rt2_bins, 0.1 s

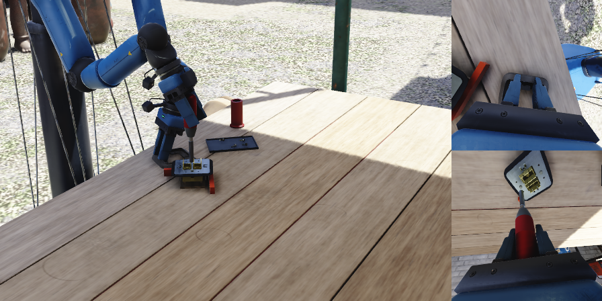R 646 -264 195, 47 9 -88, -19 98 0, 38. L 459 -182 28, -18 -29 -94, -86 51 1, 27. Base. Camera 1513 -1474 740, -50 77 -39, 84 53 -2

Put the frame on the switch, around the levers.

0 128 128 128 128 128 128 179 128 128 128 128 128 128 255 128 128 128
